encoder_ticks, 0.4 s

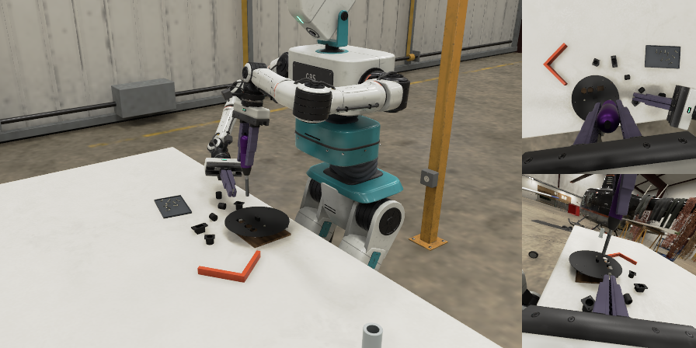R joints 20 65 -62 106 -19 30 -130, 380 -107 74, 28 93 -25, 96 -25 16, 2. L joints 94 11 -85 109 -94 96 -80, 379 -12 217, 17 2 -99, 5 -100 -1, 33. Torso joints 360. Base. Camera 1081 1237 751, -48 -79 -38, -85 52 -2
2272,2787,1340,3258,1829,2388,572,2,3122,2179,1076,3289,980,3140,1138,33,360,0,0,2048

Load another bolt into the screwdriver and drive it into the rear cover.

2216,2765,1364,3238,1937,2437,549,0,3143,2030,1087,3136,991,3145,1136,23,359,0,0,2048
